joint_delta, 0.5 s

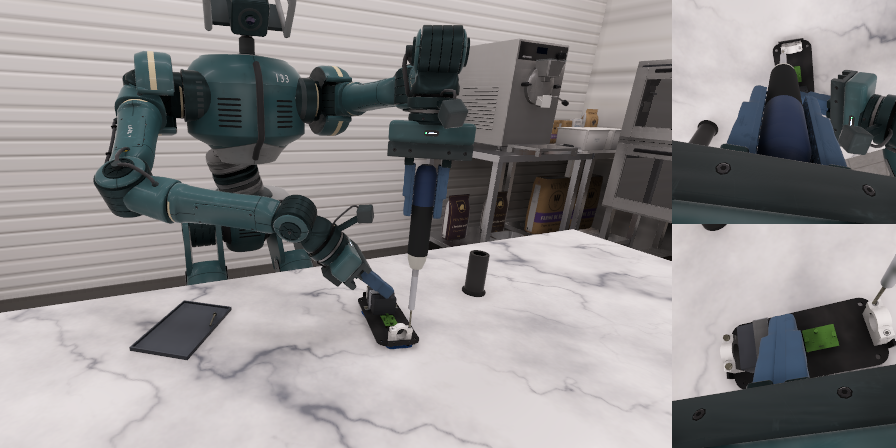R joints 59 11 -76 71 -100 40 -27, 534 127 57, 20 74 -64, 96 -26 0, 0. L joints 96 13 -88 46 -88 95 -1, 618 124 231, 2 -1 -100, -58 -81 0, 31. Torso joints 356. Base. Camera 1051 -213 373, -86 40 -31, 41 91 4

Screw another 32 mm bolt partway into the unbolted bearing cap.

R500500500501500500500500 L501499500499501502499470 B500500500
